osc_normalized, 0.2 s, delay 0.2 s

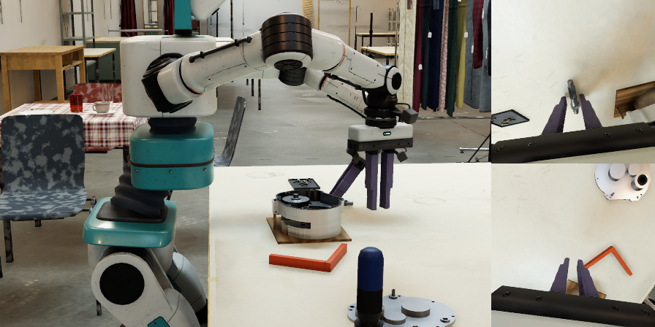R 481 -253 119, 0 -1 -100, -94 -33 1, 20. L 457 157 22, -55 6 -83, -11 -99 0, 32. Base. Camera 140 -1693 519, 4 98 -21, 100 -4 -1

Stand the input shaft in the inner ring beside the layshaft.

[0.000, 0.000, 0.000, 0.000, 0.000, 0.000, 0.69, 0.000, 0.000, 0.000, 0.000, 0.000, 0.000, 0.50, 0.002, 0.000, 0.000]
